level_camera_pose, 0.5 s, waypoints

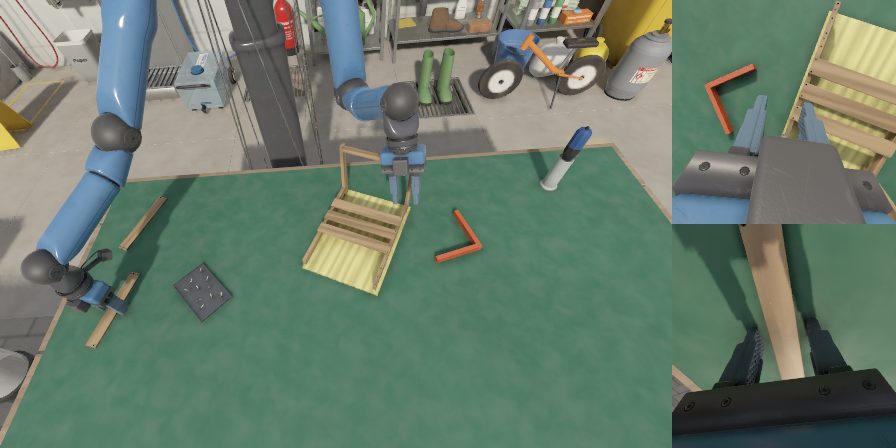R -641 790 321, 0 100 0, 98 0 -21, 50. L 129 615 506, 11 91 -39, -95 21 23, 38. Base. Camera 802, -5 81 58, 100 6 0
R340698330500600500598500479050 L532654376511591461405521523038 B500500500

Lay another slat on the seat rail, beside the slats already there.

R340698330500600500598500480010 L532654376511592461405522524038 B500499500
